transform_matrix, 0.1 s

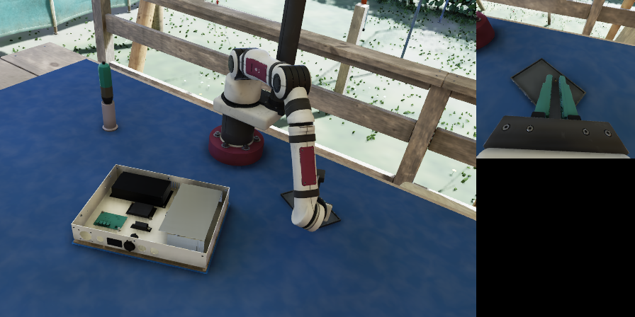R 99 321 30, -83 -16 -53, -18 98 -1, 14. Camera 969 546 768, -71 -39 -58, -54 84 9
matrix: -0.523 -0.185 -0.832 0.099 -0.091 0.983 -0.161 0.321 0.847 -0.009 -0.531 0.030; gripper: 0.014

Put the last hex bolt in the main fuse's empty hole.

matrix: -0.524 -0.185 -0.831 0.096 -0.091 0.983 -0.161 0.321 0.847 -0.008 -0.532 0.026
